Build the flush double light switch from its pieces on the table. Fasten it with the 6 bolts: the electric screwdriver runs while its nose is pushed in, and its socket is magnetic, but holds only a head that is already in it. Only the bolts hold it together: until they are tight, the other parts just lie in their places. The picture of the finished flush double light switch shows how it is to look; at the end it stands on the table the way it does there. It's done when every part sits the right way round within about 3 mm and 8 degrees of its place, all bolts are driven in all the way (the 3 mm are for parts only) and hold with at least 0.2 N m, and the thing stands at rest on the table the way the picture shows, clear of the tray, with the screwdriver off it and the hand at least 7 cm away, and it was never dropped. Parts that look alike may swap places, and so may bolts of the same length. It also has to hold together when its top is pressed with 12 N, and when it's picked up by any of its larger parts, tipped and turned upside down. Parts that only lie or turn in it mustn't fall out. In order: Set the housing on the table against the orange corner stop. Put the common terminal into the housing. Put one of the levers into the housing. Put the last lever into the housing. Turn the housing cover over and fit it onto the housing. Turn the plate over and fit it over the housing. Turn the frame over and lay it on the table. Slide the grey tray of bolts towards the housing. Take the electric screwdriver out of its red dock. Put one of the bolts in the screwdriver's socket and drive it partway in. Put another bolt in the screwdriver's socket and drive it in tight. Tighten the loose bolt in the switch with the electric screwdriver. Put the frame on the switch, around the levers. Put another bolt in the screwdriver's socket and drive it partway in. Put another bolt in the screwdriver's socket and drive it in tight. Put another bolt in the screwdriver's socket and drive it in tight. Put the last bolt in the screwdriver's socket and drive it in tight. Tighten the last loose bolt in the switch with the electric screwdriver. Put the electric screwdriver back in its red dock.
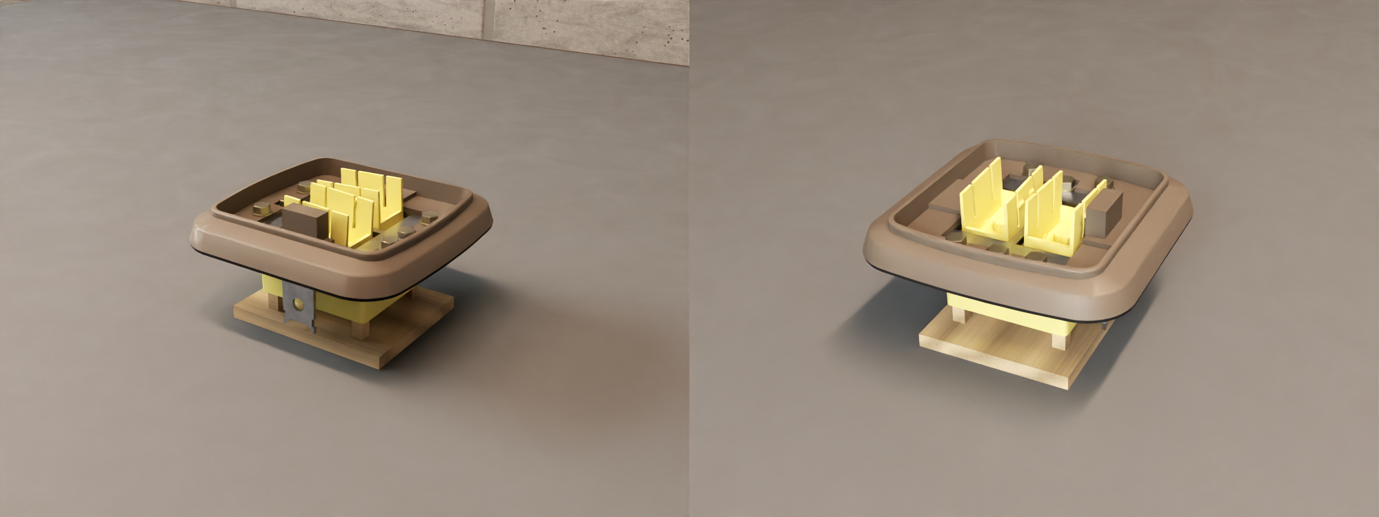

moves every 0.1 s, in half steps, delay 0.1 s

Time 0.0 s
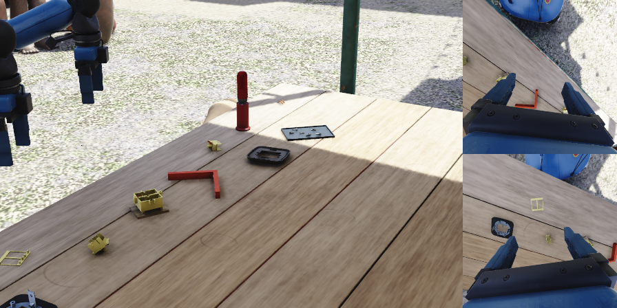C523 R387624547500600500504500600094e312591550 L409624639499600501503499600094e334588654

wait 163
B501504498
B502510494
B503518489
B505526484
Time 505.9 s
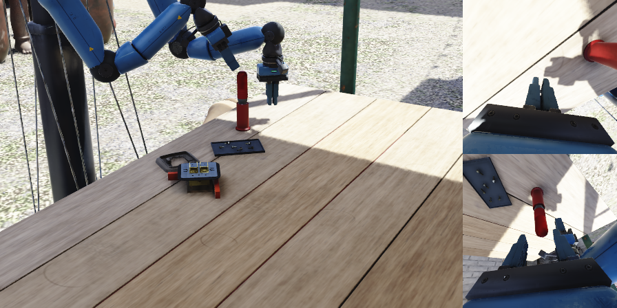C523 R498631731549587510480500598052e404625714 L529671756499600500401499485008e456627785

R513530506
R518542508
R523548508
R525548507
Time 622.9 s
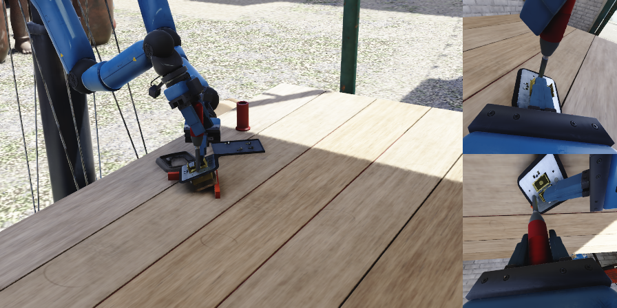C523 R479642622545587478539502592038e397623680 L475665630494538408400500506000e445618752

R506536496
hold
R505538498
R503538497
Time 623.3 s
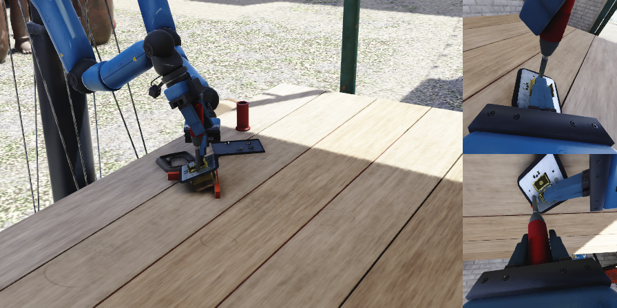C523 R479642622545587478539502592038e397623680 L475665630494538408400500506000e445618752

hold
hold
hold
hold
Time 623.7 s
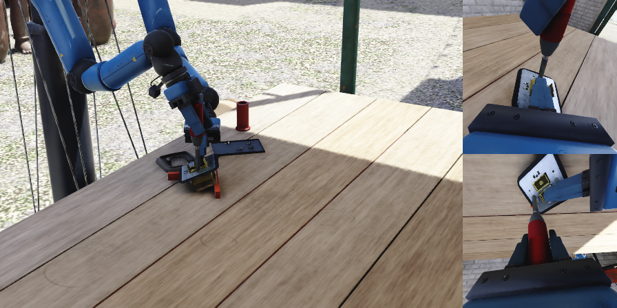C523 R479642622545586478539502592038e397623680 L475665630494538408400500506000e445618752

hold
hold
hold
hold
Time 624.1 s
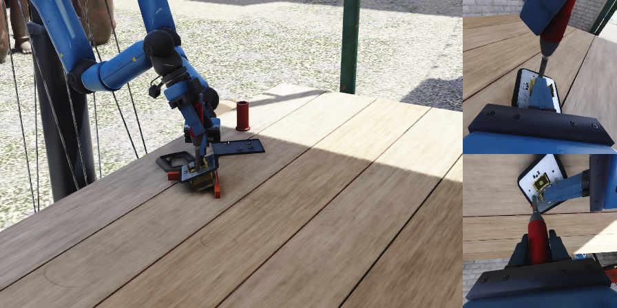C523 R479642622545586478539502592038e397623680 L475665630494538408400500506000e445618752

hold
hold
R505536498
R505534498
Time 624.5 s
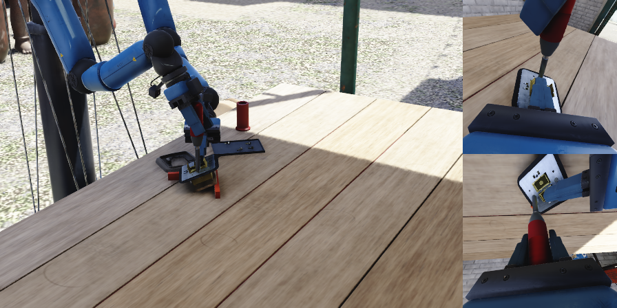C523 R479642622545586478539502592038e397623680 L475665630494538408400500506000e445618752

R505532498
R505530498
hold
hold
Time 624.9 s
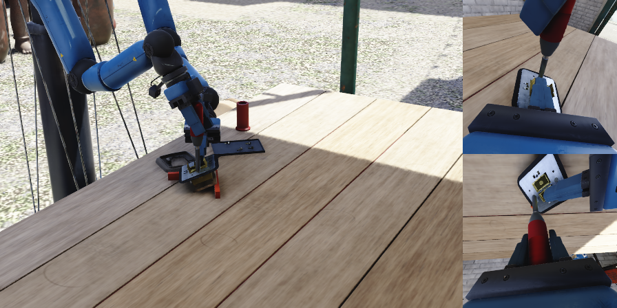C523 R479642622545587478539503592038e397623680 L475665630494538408400500506000e445618752

hold
hold
hold
hold
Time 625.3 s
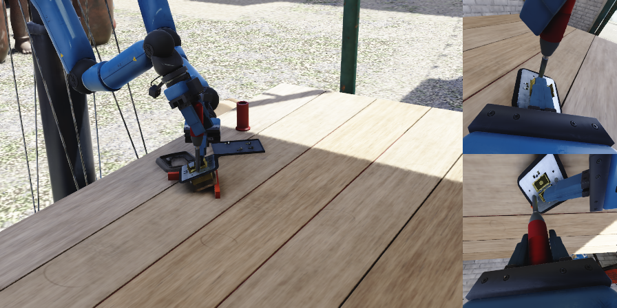C523 R479642622545587478539503592038e397623680 L475665630494538408400500506000e445618752

hold
hold
hold
hold
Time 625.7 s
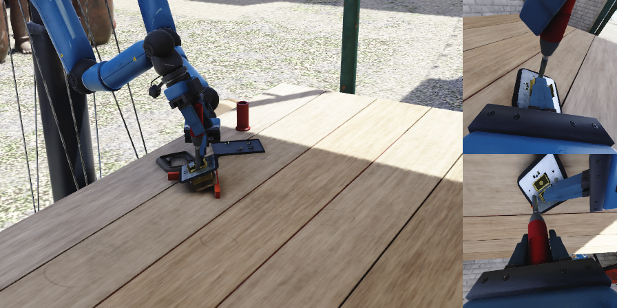C523 R479642622545587478539503592038e397623680 L475665630494538408400500506000e445618752

hold
hold
hold
hold
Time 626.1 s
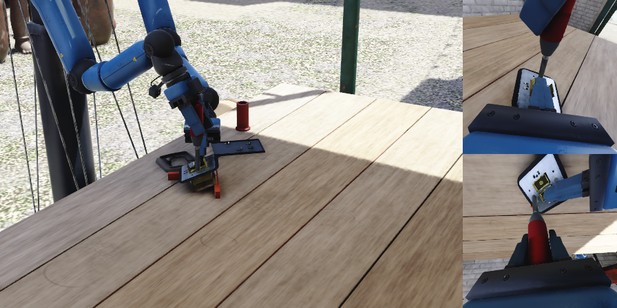C523 R479642622545587478539503592038e397623680 L475665630494538408400500506000e445618752

hold
hold
hold
hold
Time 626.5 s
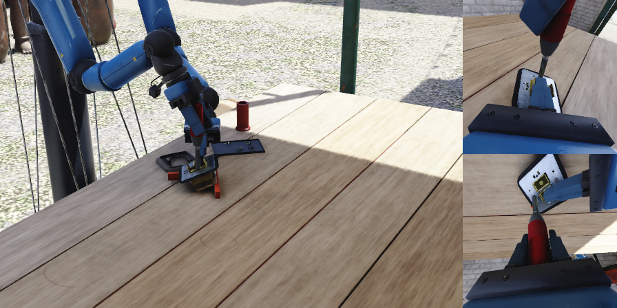C523 R479642622545587478539503592038e397623680 L475665630494538408400500506000e445618752

hold
hold
hold
hold
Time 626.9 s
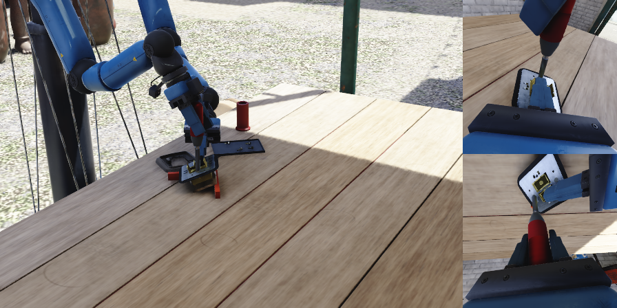C523 R479642622545587478539503592038e397623680 L475665630494538408400500506000e445618752

hold
hold
hold
hold
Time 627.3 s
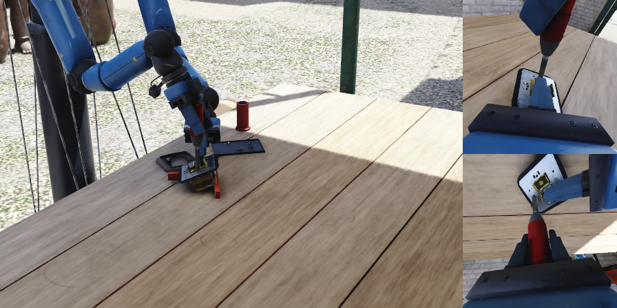C523 R479642622545587478539503592038e397623680 L475665630494538408400500506000e445618752

hold
hold
hold
hold
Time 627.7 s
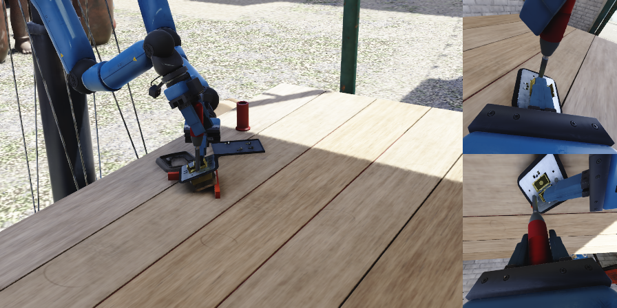C523 R479642622545587478539503592038e397623680 L475665630494538408400500506000e445618752

hold
hold
hold
hold
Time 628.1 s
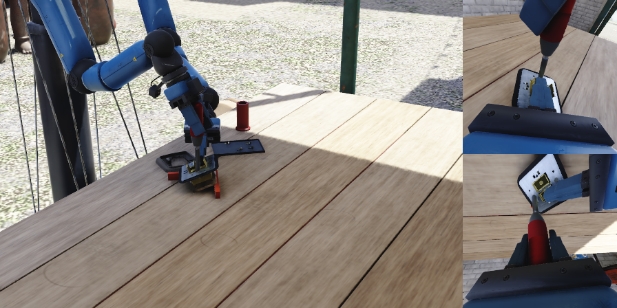C523 R479642622545587478539503592038e397623680 L475665630494538408400500506000e445618752

hold
hold
hold
hold
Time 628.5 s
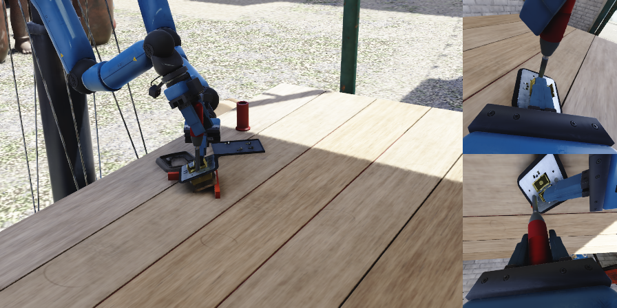C523 R479642622545587478539503592038e397623680 L475665630494538408400500506000e445618752

R505528498
hold
R505524498
R505520498 L500534500
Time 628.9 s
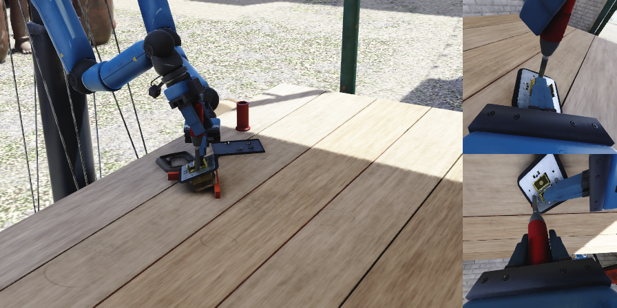C523 R479642622545587478539503592038e397623680 L475665630494538408400500506000e445618752

R505516498 L498532499
R505508498 L498530499
R504502500
R504500500 L500528500
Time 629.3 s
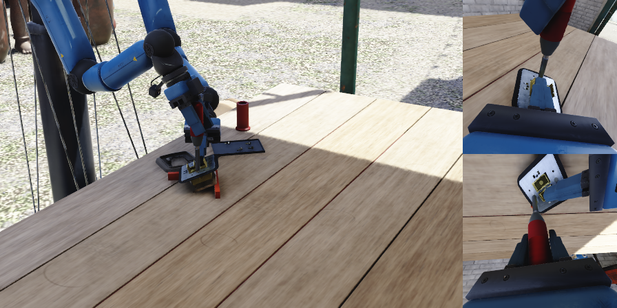C523 R479641621545587479539502592038e398623680 L475665630494539408400500506000e445618752

R505498498
R505494498
R503492497
R502492496
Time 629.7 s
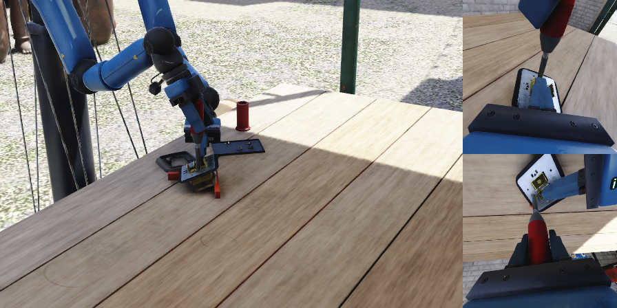C523 R479640622545587480539500592038e398623679 L475665630494539408400499506000e445619753

R502492496
R502494496
R503496495
hold
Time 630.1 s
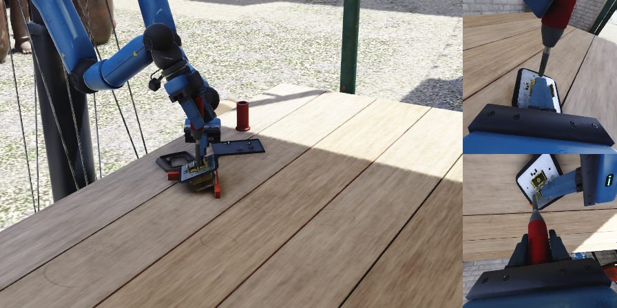C523 R479637622545587480539500592038e399622679 L475665630494539408400499506000e445618753

hold
hold
hold
hold
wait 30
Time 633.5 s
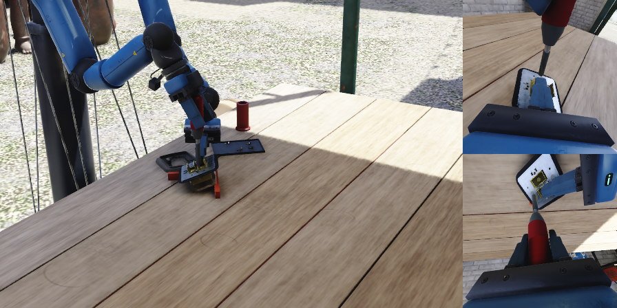C523 R479637622545587480539500592038e399622678 L475665630494539408400500506000e445618752

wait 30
R502500496 L499526502
R502498492
R501496487 L499522502
R500494480 L499518502
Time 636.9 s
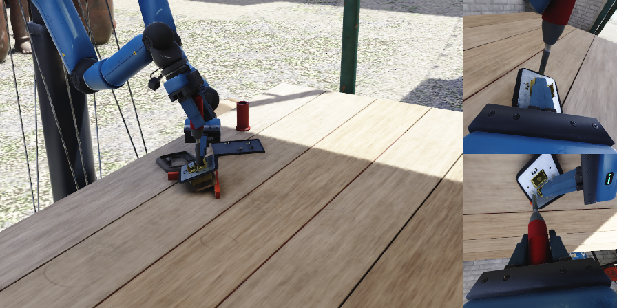C523 R479636620545587480539500592038e399622678 L475665630494539408400499506000e445618752

R500490476 L501510503
R499486473 L501502503504500500540
R497486472 L501492503505500498540
R497484474 L500482500504500495540
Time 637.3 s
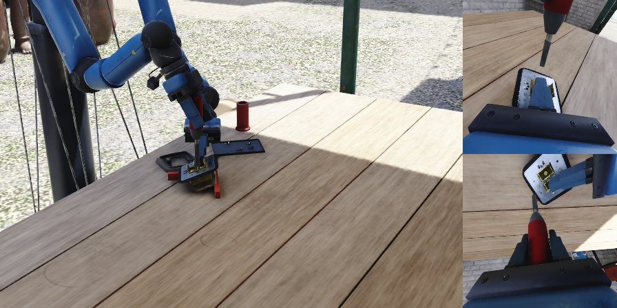C523 R479635615545587481539500592038e400620675 L475665630494541409400499506000e445619753

R497484479 L496480500506498492540
R496488485 L493482501510496489540
R498490490 L489488499516492483540
L487494499519490478540
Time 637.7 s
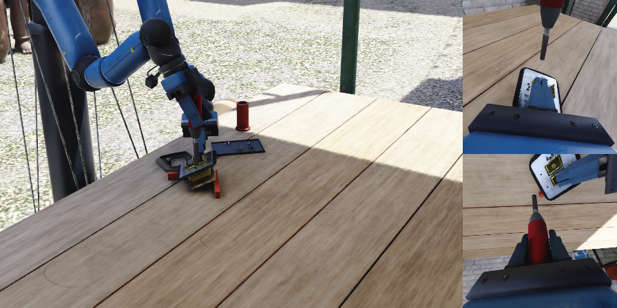C523 R479632611545587481539500592038e402618671 L474662630501549413400508503001e442620754

L487498499520488476540
L488500501523488475540
L489500504522488477540
L491500505520490481540
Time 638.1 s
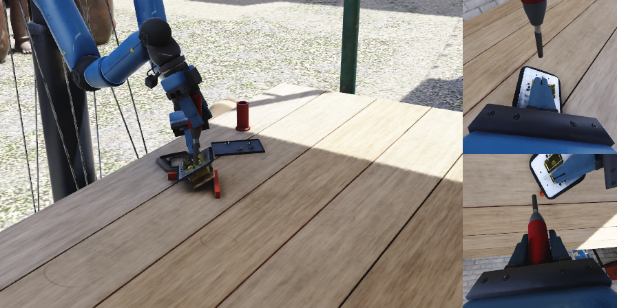C523 R479632610545587481539500592038e402618671 L472662629519560422404527496002e437620751

L493502506515494487540
L495504506510496493540
L497504507506498496540
L497504507504500500540
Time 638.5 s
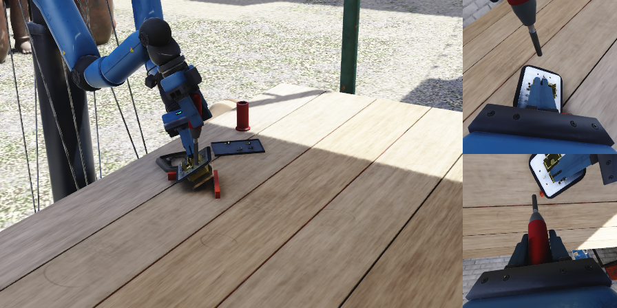C523 R479632610545587481539500592038e402618671 L471662629527563427406534495003e435619750

L499504506504500502540
L499502506502500501540
L499502506503500499540
L497502505503500499540
